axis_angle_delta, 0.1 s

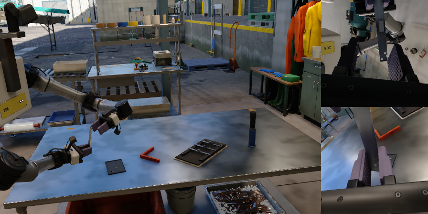R 416 6 202, 64 77 -6, 73 -63 -28, 16. L 461 48 291, -61 -72 -34, 76 -65 1, 50. Base. Camera 941 -1253 819, -12 94 -31, 99 11 -5

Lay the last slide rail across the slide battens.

right position: 0.3 -0.2 0.5; rotation: 0.28 -0.96 0.00 9.1; gripper: 0.0
left position: -1.4 -1.7 -0.8; rotation: -0.15 0.87 0.46 0.6
